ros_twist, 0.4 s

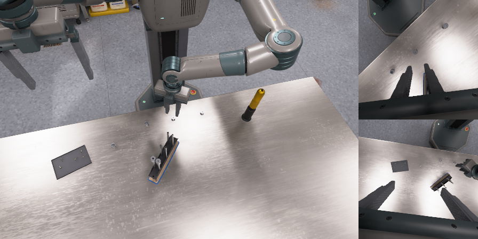R 505 -400 498, 0 0 -100, 0 100 0, 128. L 438 -98 124, 0 0 -100, 54 84 0, 34. Camera 922 -217 922, -48 15 -87, 25 97 3

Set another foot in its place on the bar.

right_twist: {linear: {x: 0.000, y: 0.000, z: 0.000}, angular: {x: 0.00, y: 0.00, z: 0.00}}
right_gripper: {position: 0.128}
left_twist: {linear: {x: -0.056, y: 0.023, z: -0.118}, angular: {x: -0.01, y: 0.00, z: -0.48}}
left_gripper: {position: 0.034}
